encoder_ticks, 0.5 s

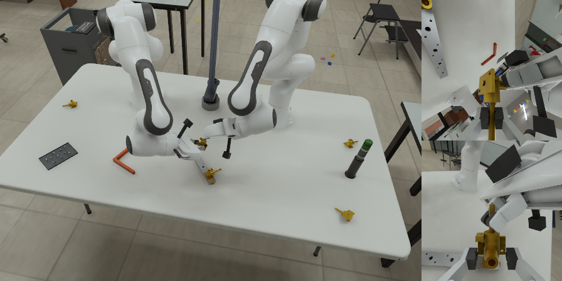R joints 19 27 8 114 69 76 24, 488 39 194, -51 79 -35, 75 60 26, 38. L joints -20 0 43 147 95 52 -190, 458 69 218, 5 -88 -47, 68 -32 66, 8. Camera 1295 226 1075, -69 -12 -72, -19 98 2
2259,2361,2136,3344,2835,2912,2321,38,1820,2044,2541,3717,3133,2639,-116,8

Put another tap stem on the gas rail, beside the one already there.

2263,2362,2140,3346,2839,2904,2320,0,1820,2043,2541,3717,3134,2640,-117,0
